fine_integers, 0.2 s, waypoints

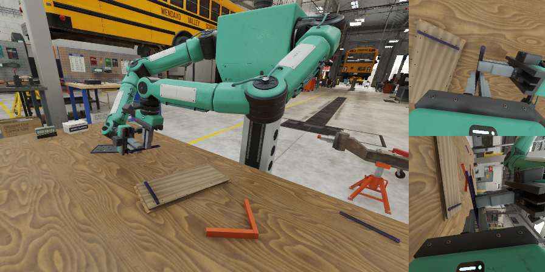R 554 -190 881, 5 100 -8, -9 8 99, 9. L 524 -179 892, 9 -11 -99, -5 -99 10, 9. Base. Camera 883 384 1155, -74 -59 -33, -64 77 4
55353,-19023,88089,-523,22345,20623,854,52393,-17882,89207,30322,-686,1458,862,0,0,0

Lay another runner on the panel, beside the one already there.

55344,-19037,88096,-523,22342,20626,419,52466,-17887,88899,30315,-680,1478,931,-1,3,3
